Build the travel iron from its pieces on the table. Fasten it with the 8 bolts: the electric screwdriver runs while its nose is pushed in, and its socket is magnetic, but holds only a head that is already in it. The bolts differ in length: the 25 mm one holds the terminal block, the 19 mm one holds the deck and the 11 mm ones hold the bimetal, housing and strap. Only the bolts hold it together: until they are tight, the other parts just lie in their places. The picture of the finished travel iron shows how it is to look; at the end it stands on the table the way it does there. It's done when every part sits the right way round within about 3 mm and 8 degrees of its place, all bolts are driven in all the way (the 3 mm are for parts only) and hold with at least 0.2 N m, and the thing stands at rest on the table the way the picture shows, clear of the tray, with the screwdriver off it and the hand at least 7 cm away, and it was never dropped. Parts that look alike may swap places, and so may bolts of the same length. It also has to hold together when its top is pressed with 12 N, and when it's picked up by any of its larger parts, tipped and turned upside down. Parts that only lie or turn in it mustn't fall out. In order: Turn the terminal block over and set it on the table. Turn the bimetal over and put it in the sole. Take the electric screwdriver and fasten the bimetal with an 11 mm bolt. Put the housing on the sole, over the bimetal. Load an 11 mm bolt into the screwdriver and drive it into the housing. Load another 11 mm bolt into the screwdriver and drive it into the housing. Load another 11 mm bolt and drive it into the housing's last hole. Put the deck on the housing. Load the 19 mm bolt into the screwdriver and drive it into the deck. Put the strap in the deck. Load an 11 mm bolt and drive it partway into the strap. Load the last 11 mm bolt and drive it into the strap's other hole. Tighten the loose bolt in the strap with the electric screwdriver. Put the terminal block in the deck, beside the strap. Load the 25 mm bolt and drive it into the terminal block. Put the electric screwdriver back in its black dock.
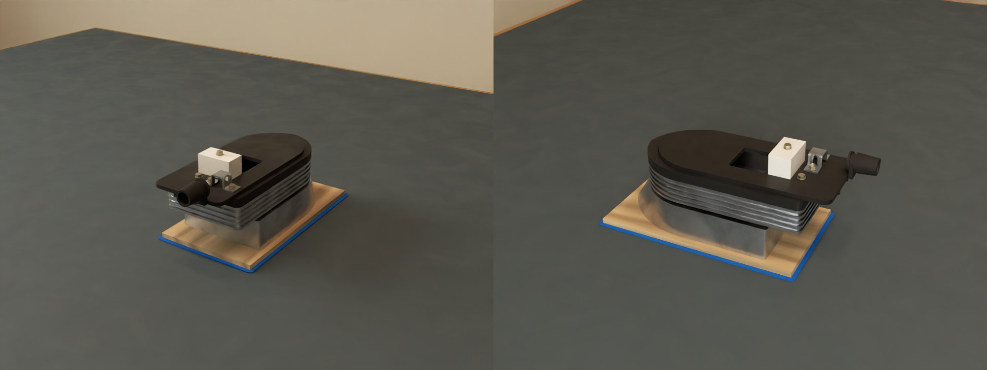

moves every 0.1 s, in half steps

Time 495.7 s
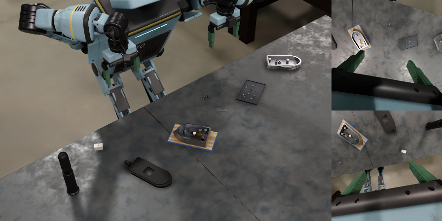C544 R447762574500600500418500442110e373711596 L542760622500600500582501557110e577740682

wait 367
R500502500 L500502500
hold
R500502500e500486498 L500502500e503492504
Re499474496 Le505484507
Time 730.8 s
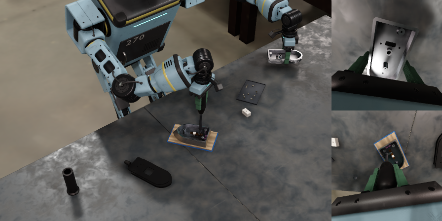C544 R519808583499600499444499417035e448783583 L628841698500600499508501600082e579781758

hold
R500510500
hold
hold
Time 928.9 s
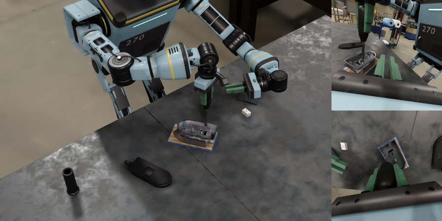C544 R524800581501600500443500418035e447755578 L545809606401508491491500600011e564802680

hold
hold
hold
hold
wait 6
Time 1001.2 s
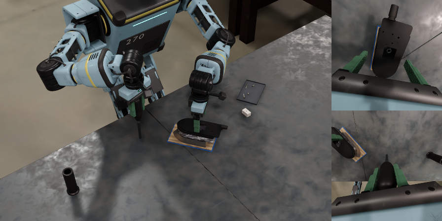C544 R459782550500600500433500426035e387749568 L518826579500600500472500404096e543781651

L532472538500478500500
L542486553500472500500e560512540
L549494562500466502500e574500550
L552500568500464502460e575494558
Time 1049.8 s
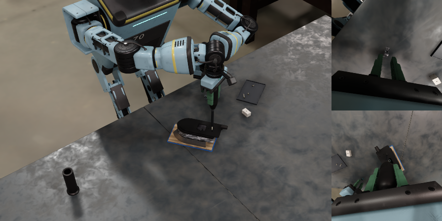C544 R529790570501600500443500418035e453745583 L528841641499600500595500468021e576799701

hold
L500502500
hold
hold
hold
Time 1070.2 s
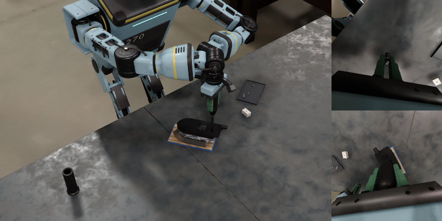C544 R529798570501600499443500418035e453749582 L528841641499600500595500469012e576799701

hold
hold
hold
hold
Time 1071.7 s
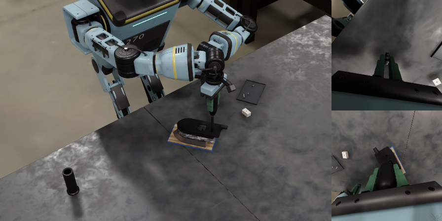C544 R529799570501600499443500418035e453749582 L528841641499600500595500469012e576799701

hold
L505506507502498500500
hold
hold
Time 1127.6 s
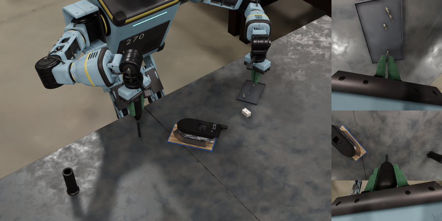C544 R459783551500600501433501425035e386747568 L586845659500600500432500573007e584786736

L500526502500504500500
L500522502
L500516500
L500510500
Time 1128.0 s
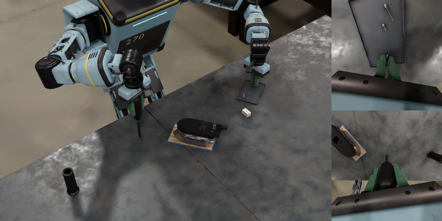C544 R459783551500600501433501425035e386747568 L586849659500600500433500574007e583788736

L500506500500500500503
L500502500500500500503
L500502500500500500497
hold
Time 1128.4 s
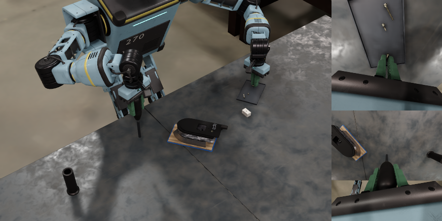C544 R459782551500600501433501425035e386747568 L586849659500600500433500574005e583788736

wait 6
L498502500
L498502498
L495502497
L495502497
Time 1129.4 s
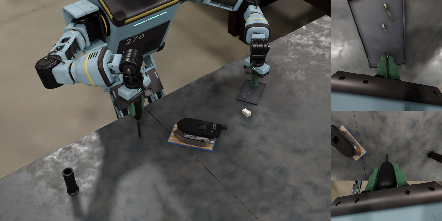C544 R459782551500600501433501425035e386747568 L586849659500600500433500574005e583788736

L495502497
hold
L498502498498502500495
L498502498
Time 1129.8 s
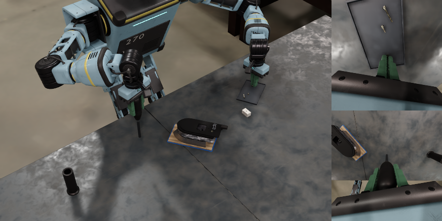C544 R459782551500600501433501425035e386747568 L585849658500600499433501575002e583788735

L500502498500500500500
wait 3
L500500500
L500496500
L500488500
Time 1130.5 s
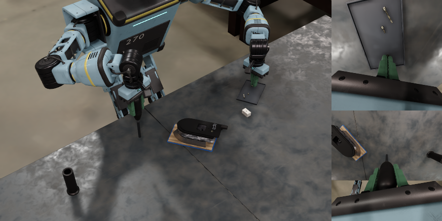C544 R459783551500600501433501425035e386747568 L585849658500600500433500575001e583788735

L500476500
L500468500
L502470502
L500480502
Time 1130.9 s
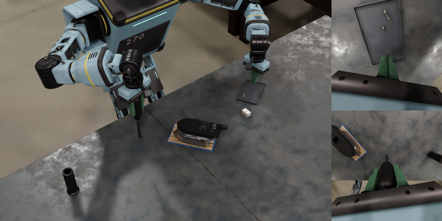C544 R459782551500600501433501425035e386747568 L585843658500600500433500575001e584786736

L500490500
hold
L500500500
hold
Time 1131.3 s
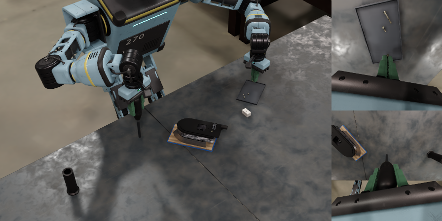C544 R459783551500600501433501425035e386747568 L585842658500600500433500575001e584786735

Le446612489
hold
hold
hold
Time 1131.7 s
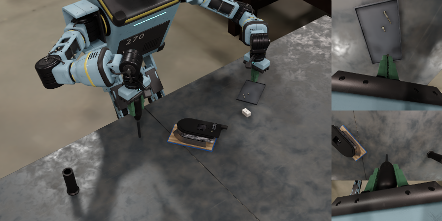C544 R459783551500600501433501425035e386747568 L585842658500600500433500574001e577800734

hold
hold
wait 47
R503496504 L498500498498500500500
R509496509 L489498491495504505500
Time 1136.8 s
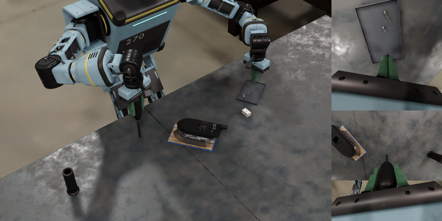C544 R459782551500600501433501425035e386747568 L585842658500600499433501574001e577800734

R521494517 L477492483489508512500
R534492530498498500500 L460488471482514519500
R548488542 L444484459475518524500
R560486552500496500500 L433480451470518530500
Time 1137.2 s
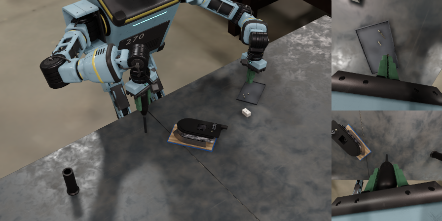C544 R466781557500600500434500425035e392746567 L576839652487598487441503580001e576802734

R567486557 L426476448466518535500
R567486559500496500500e563482499 L424474446466516535500
R567486559500496500500 L424472446467512537500e478532487
R567488559500496500500e567484505 L426472444467508537500
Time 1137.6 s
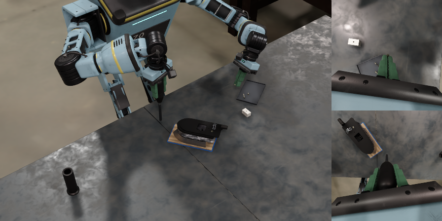C544 R481778570500600500436500423035e406743567 L560833640459585466449509586001e571808731

R565492560500496500500 L426474446469506539500
R567482557500496498500 L428466445469502537500
R565490558500496500500 L426472448471500538500
R564490556500496498500e567482519 L428470449473498538500
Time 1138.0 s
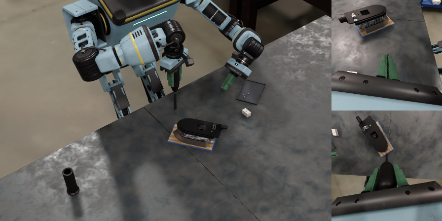C544 R495776583500600500439500421035e422741569 L544827627437560450448515584001e563817727

R564492556500496498500 L430470449477494536500e450550473
R564496556500496500500 L430468447479492535500
R562504554500496500500e566492527 L430470447481490537500
R555500547498496498500 L434472447483488537500
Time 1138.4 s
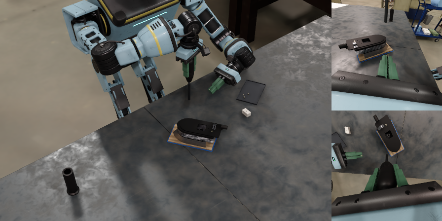C544 R510776596500600500441500419035e437738575 L528820616428532439439513578001e551827720

R544504538 L439482450489486534500
R530506526 L447492453492486529500
R516502516 L458496461495488523500
R507500507 L472500474498492516500
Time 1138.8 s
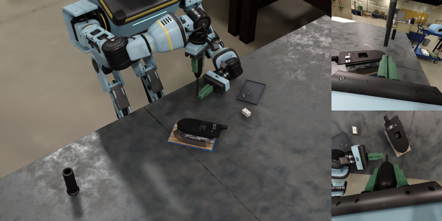C544 R517777602500600499442499418035e445738579 L517817605429511430430503572001e538833716

L484502484501494508500
L493502493
L500500498500500500500
hold
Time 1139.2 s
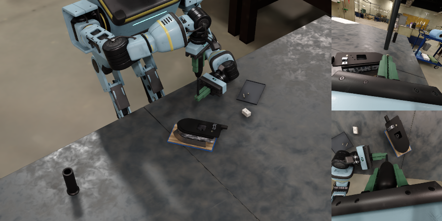C544 R517777602500600499442499418035e445738579 L515818603430508429428500570001e535834715

hold
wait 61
R498498502
R496500503
R497504505
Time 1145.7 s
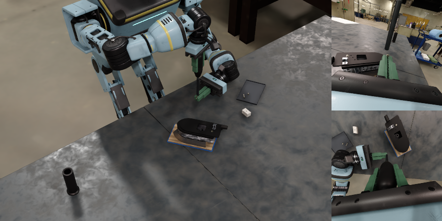C544 R517777602500600499442499418035e445738579 L515817603430508429429500570001e536834714

R495508507
R495510507
R497510505
R498510502
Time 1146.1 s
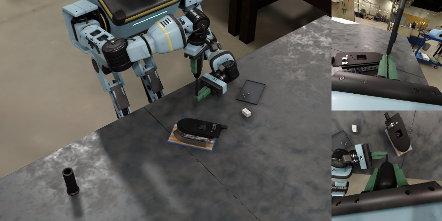C544 R516779604500600499442499418035e444739578 L515817603430508429429500570001e536834714

R500510500
R500508500
R500510500
R500510500500498500500
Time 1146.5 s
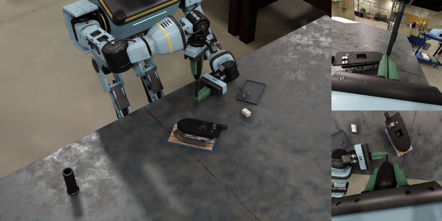C544 R516781604500600499442499418035e444740578 L515818603430509429428500570001e536834715

R500508500
hold
R500502500
R500498500 L500494502
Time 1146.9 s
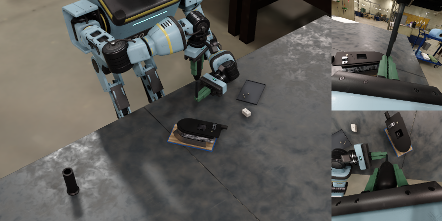C544 R516781604500600499443499418035e444740578 L515818603430509429429500570002e536834714

R500496500
R498496500
hold
R500500500
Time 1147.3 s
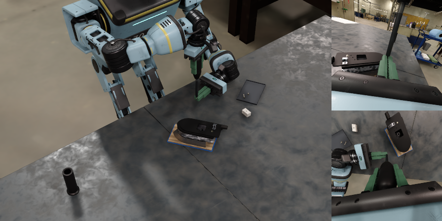C544 R516780604501600499443500418035e444740578 L515817603430509429429500570001e536834715

L500500500
hold
Re520576499
hold
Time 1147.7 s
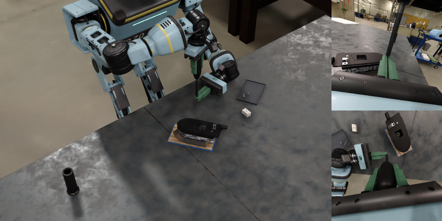C544 R516780604500600498443499418035e446746578 L515817603430509429429500570001e536834714

hold
hold
hold
hold
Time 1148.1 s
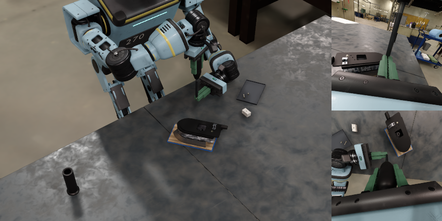C544 R516780604500600499443499418035e447750578 L515817603430509429429500570001e536835714

hold
hold
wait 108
L500500500500500500514
L500500500500500500510
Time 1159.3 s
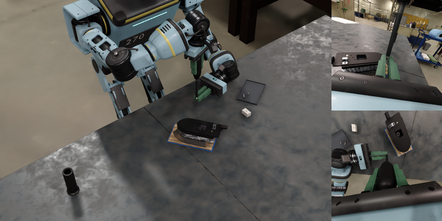C544 R516781604500600499443499418035e447750578 L515817603430509429429500570012e536835714

hold
hold
L500500502
R500496500e496490499 L505500505
R500494498 L512500512
